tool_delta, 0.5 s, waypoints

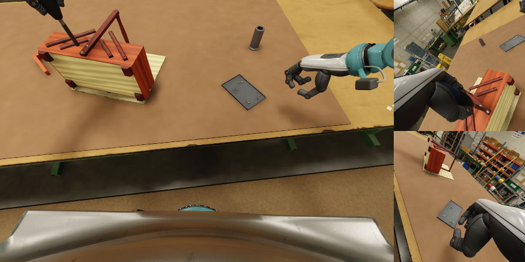R 279 382 326, -12 99 -8, -56 0 83, 5, tips 18 33 106, 18 62 108, 7 44 74. L -331 210 442, -1 100 4, -56 3 -83, 25, tips 17 -18 124, 23 -59 125, 6 -57 125. Base. Camera 1275, 0 89 46, 100 0 0

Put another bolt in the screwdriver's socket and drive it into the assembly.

R500500501500500500501t500501500i500500499m500500500 L500500486499500500485t500485497i498507497m500508496 B499500500
